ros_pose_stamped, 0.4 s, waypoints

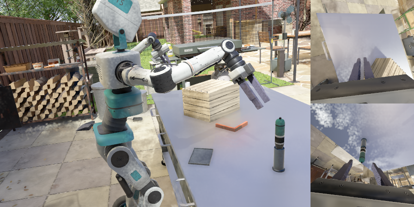R 480 -636 1042, 32 -48 -82, 84 54 1, 76. L 489 373 1067, 49 9 -87, 83 -36 43, 12. Base. Camera -202 -1443 1380, 27 92 -29, 94 -32 -11
right_pose: {position: {x: 0.4796, y: -0.6364, z: 1.0417}, orientation: {x: 0.457, y: 0.837, z: -0.142, w: 0.266}}
right_gripper: {position: 0.0761}
left_pose: {position: {x: 0.4894, y: 0.3726, z: 1.0670}, orientation: {x: 0.789, y: 0.558, z: 0.235, w: 0.106}}
left_gripper: {position: 0.0120}
base: {forward: 0.0000, left: 0.0000, turn_left: 0.000}

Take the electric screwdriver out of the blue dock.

right_pose: {position: {x: 0.4945, y: -0.6640, z: 0.9836}, orientation: {x: 0.457, y: 0.837, z: -0.142, w: 0.266}}
left_pose: {position: {x: 0.4895, y: 0.3725, z: 1.0670}, orientation: {x: 0.789, y: 0.558, z: 0.235, w: 0.106}}
